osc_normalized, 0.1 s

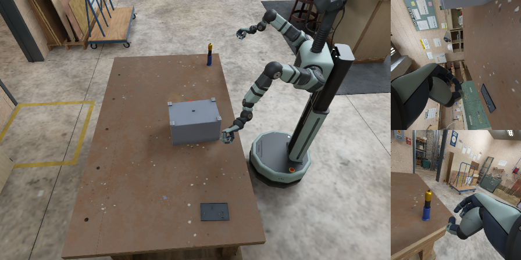R 523 -479 267, 52 27 -81, 68 -71 20, 5, tips 14 26 91, 15 52 92, 5 36 62, -8 34 55. L 506 567 176, -3 77 -64, -93 -25 -27, 0, tips 15 -33 90, 16 -44 91, 6 -37 58, -9 -34 52. Base. Camera 523 1437 1251, 12 -65 -75, -98 -18 0

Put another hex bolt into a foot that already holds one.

[0.000, 0.000, 0.000, 0.000, 0.000, 0.000, 0.88, 0.000, 0.000, 0.000, 0.000, 0.000, 0.000, 0.000, 0.000, 0.000, 0.000, 0.000, 0.000, 0.047, -0.093, 0.050, 0.076, 0.025, -0.077, 1.00, 0.000, 0.000, 0.000, 0.000, 0.000, 0.000, 0.000, 0.000, 0.000, 0.000, 0.000, 0.000, 0.000, 0.000, 0.000]
